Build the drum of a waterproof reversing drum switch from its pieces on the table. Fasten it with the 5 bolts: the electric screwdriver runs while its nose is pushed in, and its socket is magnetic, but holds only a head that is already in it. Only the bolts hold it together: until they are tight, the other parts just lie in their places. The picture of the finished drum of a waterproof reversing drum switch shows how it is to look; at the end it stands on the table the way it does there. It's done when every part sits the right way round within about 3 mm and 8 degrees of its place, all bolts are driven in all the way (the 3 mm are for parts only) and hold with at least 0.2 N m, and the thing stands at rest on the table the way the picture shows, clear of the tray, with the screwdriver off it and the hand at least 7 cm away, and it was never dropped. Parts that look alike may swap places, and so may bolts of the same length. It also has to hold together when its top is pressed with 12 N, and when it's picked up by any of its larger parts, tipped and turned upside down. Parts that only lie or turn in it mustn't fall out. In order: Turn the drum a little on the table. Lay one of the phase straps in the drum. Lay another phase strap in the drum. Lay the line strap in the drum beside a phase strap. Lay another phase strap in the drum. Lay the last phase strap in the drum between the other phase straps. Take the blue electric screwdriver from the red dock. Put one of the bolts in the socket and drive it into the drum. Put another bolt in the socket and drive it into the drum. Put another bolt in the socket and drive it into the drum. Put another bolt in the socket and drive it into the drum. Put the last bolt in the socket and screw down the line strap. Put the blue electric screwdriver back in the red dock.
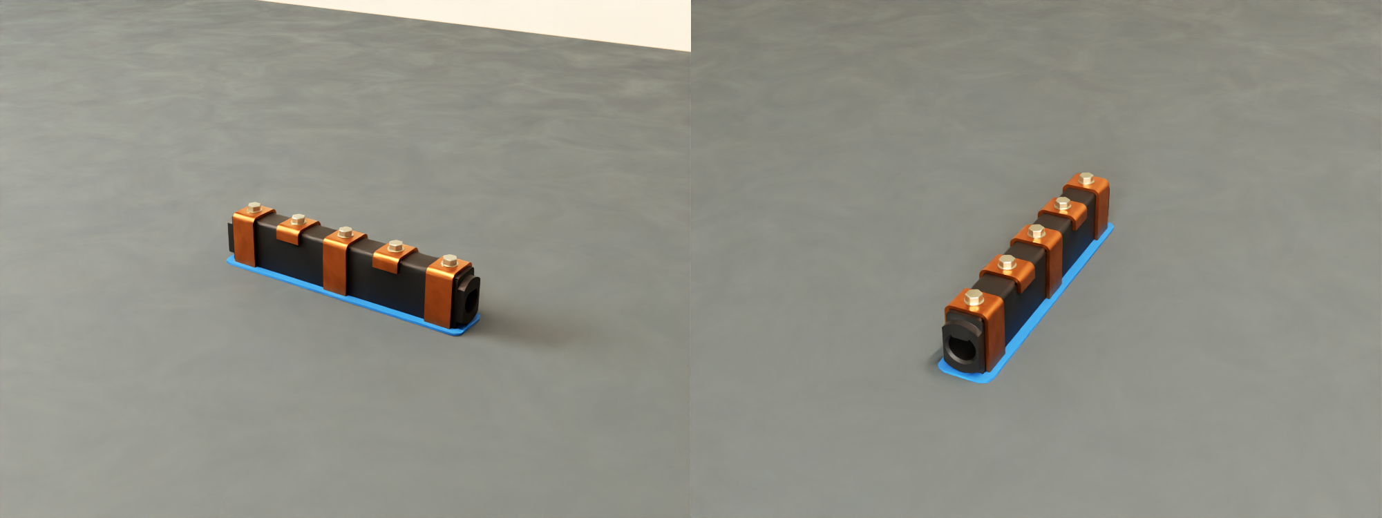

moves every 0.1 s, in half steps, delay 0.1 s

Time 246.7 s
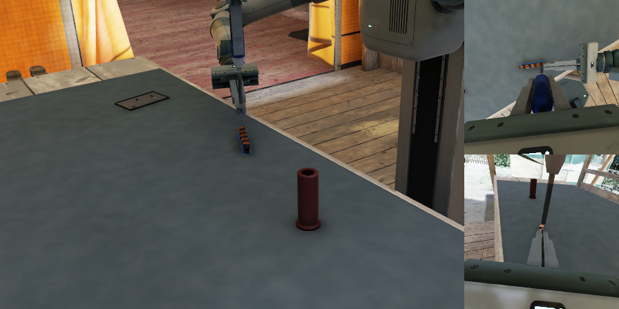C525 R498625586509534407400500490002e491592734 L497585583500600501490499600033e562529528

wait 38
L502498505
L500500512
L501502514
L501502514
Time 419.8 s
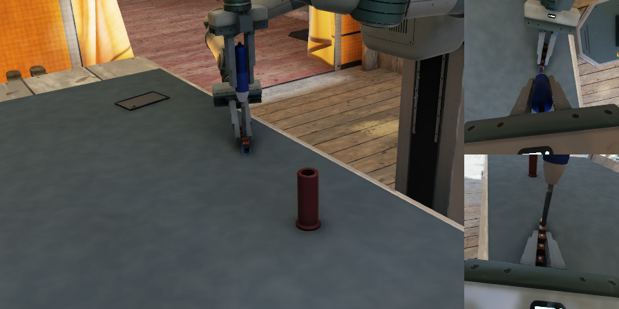C525 R499639572509553415401500490016e485594713 L499600567500600500591500541033e568545517

R503500499502500501510 L508454486500470500500
L512442479500460500500
L516434470500452500500
R504492502 L517436468500452500500
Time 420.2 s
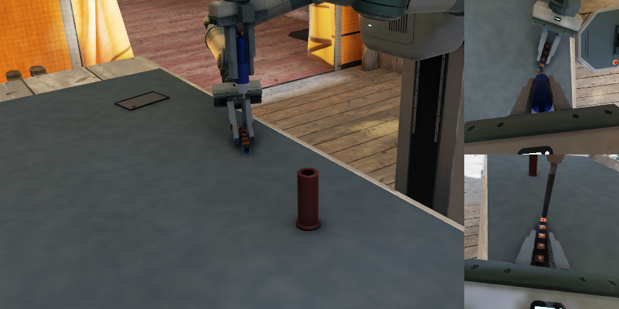C525 R499639572509553416401500490026e485594712 L500592565500600501583500556033e570539516

R501484510 L514444471498458499500e519450494
R501470519 L510456478498470499500e517448498
R501456528 L507472488500482500500
R497448535501500498500
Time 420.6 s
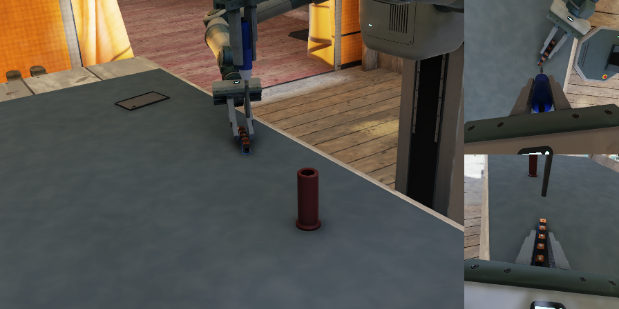C525 R499636573509553416401500490026e485591715 L501584560500600500567500574033e573531515

R489450544508506490500 L503494499
R475456555515514481500e491442536
R453460570524522472500
R432464583531528464500
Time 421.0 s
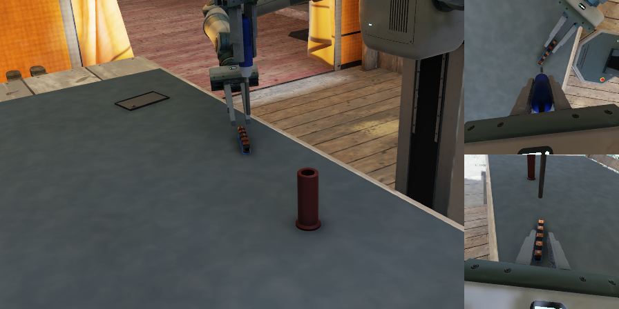C525 R497629580508556417400505493026e484586720 L502583560500600501566500575033e573531515

R416472591535534462500
R407478595536538460485
R404486596537540461500e501446528
R402488595536542463500
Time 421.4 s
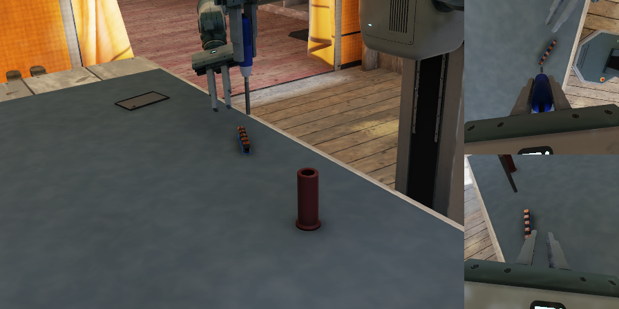C525 R483624594507569428404525514011e484575728 L502583560500600501566500575033e573531515

R401488594537544466500
R402490592538548468500
R398494590539550471500
R395498591538552473500
